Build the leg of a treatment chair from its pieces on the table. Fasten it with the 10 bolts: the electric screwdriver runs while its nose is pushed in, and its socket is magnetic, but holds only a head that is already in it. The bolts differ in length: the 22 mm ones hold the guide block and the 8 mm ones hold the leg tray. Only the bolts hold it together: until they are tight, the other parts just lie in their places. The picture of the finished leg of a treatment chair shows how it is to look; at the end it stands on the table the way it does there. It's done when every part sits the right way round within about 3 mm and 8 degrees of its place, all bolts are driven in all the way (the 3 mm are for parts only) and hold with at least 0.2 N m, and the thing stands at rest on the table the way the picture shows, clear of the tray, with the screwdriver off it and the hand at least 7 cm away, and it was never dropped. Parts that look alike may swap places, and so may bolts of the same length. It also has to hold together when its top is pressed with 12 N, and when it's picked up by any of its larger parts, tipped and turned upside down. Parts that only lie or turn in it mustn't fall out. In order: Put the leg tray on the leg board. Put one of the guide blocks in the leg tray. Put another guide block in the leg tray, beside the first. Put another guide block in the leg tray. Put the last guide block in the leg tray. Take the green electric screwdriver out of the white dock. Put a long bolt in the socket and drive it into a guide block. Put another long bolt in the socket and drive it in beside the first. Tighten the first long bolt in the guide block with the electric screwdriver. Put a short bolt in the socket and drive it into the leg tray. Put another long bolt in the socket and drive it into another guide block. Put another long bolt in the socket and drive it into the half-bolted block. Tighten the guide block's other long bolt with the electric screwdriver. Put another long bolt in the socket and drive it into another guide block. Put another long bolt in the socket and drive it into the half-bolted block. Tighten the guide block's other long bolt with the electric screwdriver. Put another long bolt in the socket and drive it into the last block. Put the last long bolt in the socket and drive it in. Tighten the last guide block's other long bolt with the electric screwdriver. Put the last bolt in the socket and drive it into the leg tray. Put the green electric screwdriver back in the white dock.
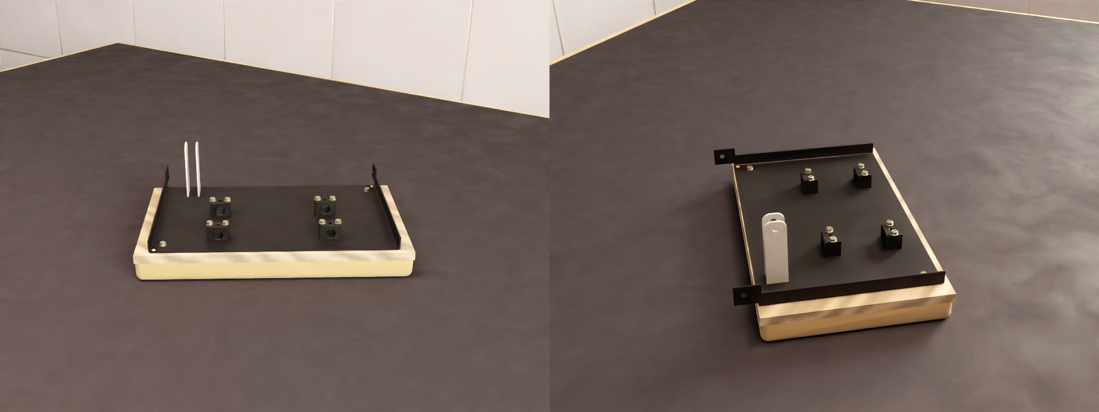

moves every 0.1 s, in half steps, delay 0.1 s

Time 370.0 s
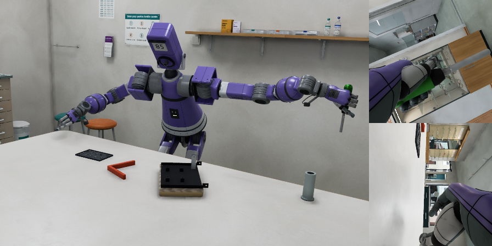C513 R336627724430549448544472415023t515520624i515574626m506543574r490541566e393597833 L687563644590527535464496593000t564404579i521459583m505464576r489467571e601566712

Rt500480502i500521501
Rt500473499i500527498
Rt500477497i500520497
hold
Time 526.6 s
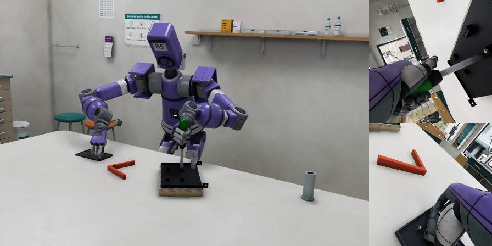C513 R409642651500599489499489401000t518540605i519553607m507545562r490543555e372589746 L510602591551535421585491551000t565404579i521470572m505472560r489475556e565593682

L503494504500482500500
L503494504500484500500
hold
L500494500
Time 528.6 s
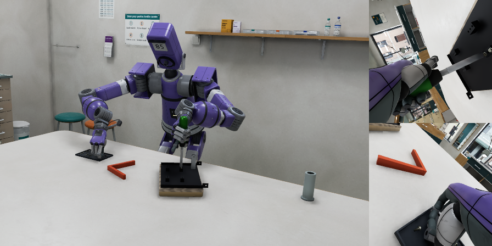C513 R409642651500599489499489401000t518540605i520553607m507545562r490543555e372589746 L511600592559534427579491560000t565405579i521469572m505472561r490475556e562593681

hold
hold
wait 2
Rt501506497
hold
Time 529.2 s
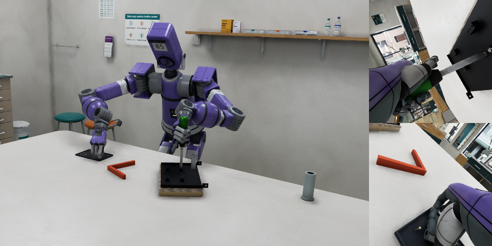C513 R409642651500599489499489401000t518540605i520553607m507545562r490543555e372589746 L511600592559534427579491560000t565405579i521469572m505472561r490475556e562593681

hold
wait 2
Rt501504498i500497499
R500500502i500498499
R500496502t500503499m500500501r500500501
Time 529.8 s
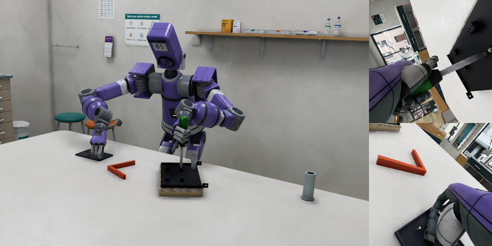C513 R409642651500599489499489401000t518540605i520553607m507545562r490543555e372589746 L511600592559534427579491560000t565405579i521469572m505472561r490475556e562593681

R500492502i500499500m500500502r500500502
R500488500t501502499m500499503r500499502
R500486498t500501499i499500500m500499503r500499502
R500488498m500499503r500499502
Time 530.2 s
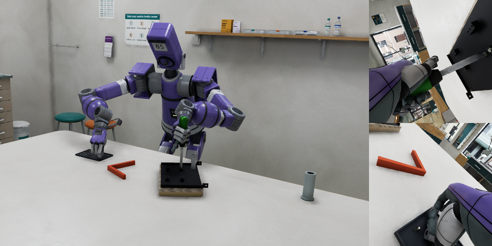C513 R409640652500599489499489401000t518541605i519554608m507544565r490542557e371588746 L511600592559534427579491560000t565405579i521469572m505472561r490475556e562593681

Ri500499499r500499502
Rm500500502r500500502
hold
Rr500500501
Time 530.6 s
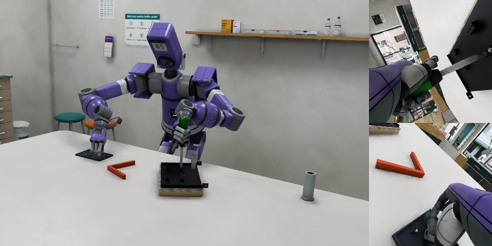C513 R409639651500599489499489401000t517541605i519554608m507544568r490541560e371588746 L511600592559534427579491560000t565405579i521469572m505472561r490475556e562593681

Ri500498500
hold
hold
hold
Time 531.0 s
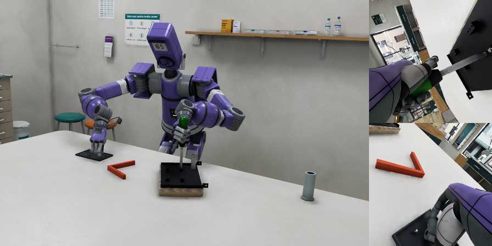C513 R409639651500599489499489401000t517541605i519554608m507544568r490541561e371588746 L511600592559534427579491560000t565405579i521469572m505472561r490475556e562593681

R500496500 L500498500
R502488500500498500500 L500494500
R504476499500494502500 L500490500
R506464499503486504500i500498499 L500484502
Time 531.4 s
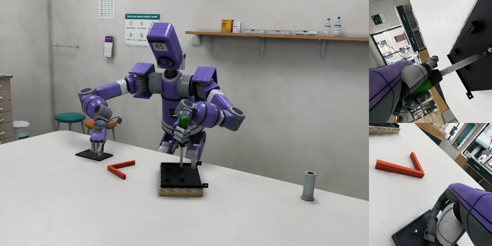C513 R409638651500599489500489401000t517541605i519554608m507544568r490541561e371587746 L511599591559534427579491560000t565405579i521469572m505472561r490475556e562593680

R508454499503476506500 L498478500
R512450500505468505500 L498470500500500502500
R518448501505460507500 L494464501501506506500
R522454500506454511500 L489460504503516516500
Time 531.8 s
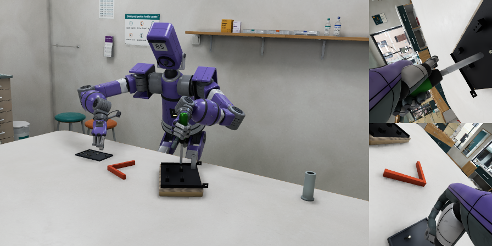C513 R411628651497600491518492402000t517540605i519554608m507544568r490541561e370581744 L510595592559535427580491560000t565405579i521469572m505472561r490475556e562591680

R524462500506450513500t501501500 L481462505507526527500
R526468500506448513500e510472474 L465468510511536539500
R526474498504446513500 L449476511514544544500
R528480497502446514500t500502500 L437486511518548548500
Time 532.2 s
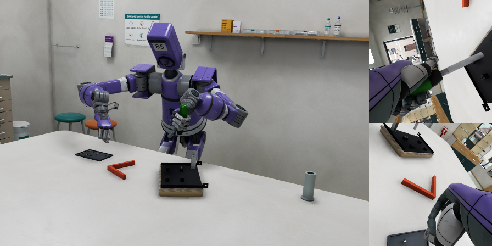C513 R415622651492599494547498412000t518540605i519553608m507544568r490541561e372577741 L506589592540546421589503546000t565405579i521469572m505472561r490475556e566589681

R530486495500448514500 L428496508522548547500e506492499
R530486495498448514500 L418502508524548545500
R528488495498446514500 L412508507525546542500
R526490496498446514500 L404514508529544538500
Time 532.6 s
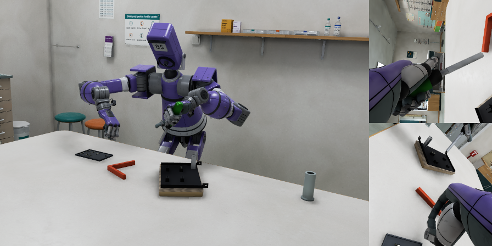C513 R422618650484598489579506439000t518541606i519554608m507544568r490541561e376575733 L487588595491565424594531514000t565405579i521469572m505472561r490475556e565588680

R525494494496448513500e523492470 L402520509530542533500
R527496493494448513500 L398526511529540529500
R529498493494448513500 L401532515529538526500
R529500493492448512500 L402540519530534521500
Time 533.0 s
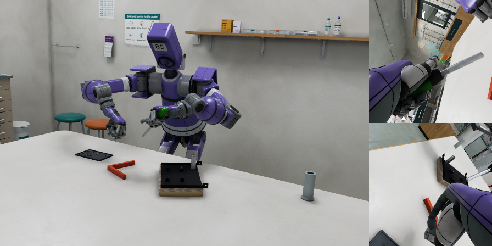C513 R427616648480596479595513472000t518541606i519554608m507544568r490541561e381574727 L466593598456572446587550496000t565405579i521469572m505472561r490475556e548592675

R527500491491448510500 L406542522527532518500
R527498491491452510500 L411544527525528514500
R527498489491456510500 L424546529522524510500
R522498486491464508500i500498498e521492480 L444542530515516506500
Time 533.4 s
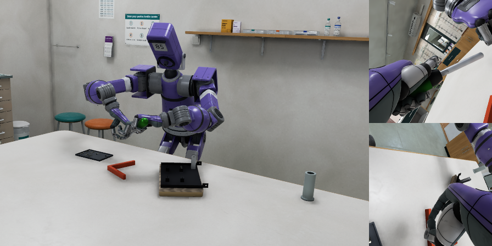C513 R433616646483593467598520506000t518541606i519554608m507544568r490541561e386574721 L446602604438574472578561489000t565405579i521469572m505472561r490475556e529594674

R518498487493472505500 L464534526509510503500
R512496490496482503500 L483524519
R507496493 L493512509
R504498497500498500500
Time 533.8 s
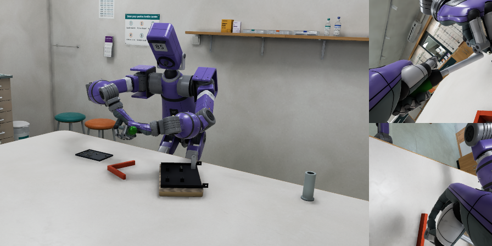C513 R436615643487591461595524522000t518541606i519553608m507544568r490541561e389573718 L439609609435573480576564487000t565405579i521469572m505472560r490475556e526597675

L500500502
hold
hold
hold
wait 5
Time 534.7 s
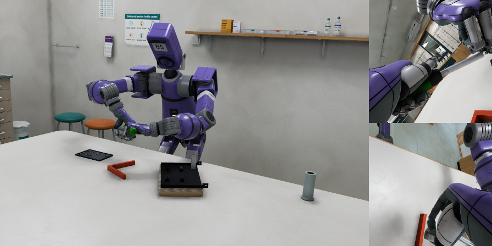C513 R436615643487591461595523522000t518541606i519553608m507544568r490541561e390573718 L439609609435574480576564488000t565405579i521469571m505472560r489475556e526597675

hold
Rt500502499
hold
hold
hold
hold
Ri500498499
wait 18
R502498498t500505497i501496498m500500501
R503498495t501508495i502493496m500500499
R505498493t501512493i502490494m500501498r500501498
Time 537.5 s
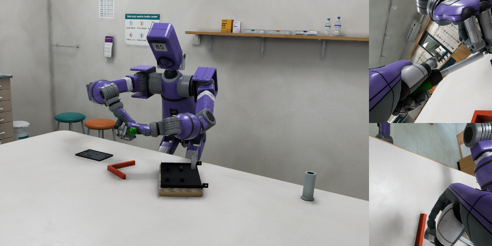C513 R436615643487591461595523522000t517541606i519553608m507544568r490541561e390573718 L439609609435574480576564488000t565405579i521469571m505472560r489475556e526597675

R507498491m500500497r500501497
R507496491t502512492i501490494m500500497
R505496491m500500497r500501498
R504494489m500501498r500501498
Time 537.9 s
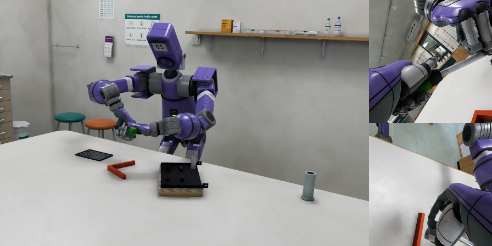C513 R438615641487591461595523523000t517541606i519553608m507544565r490542558e392573716 L440609609435574480576564488000t565405579i521469571m505472560r489475556e526597675

R504492487
R506494487
R506494487m500500499
R506494487
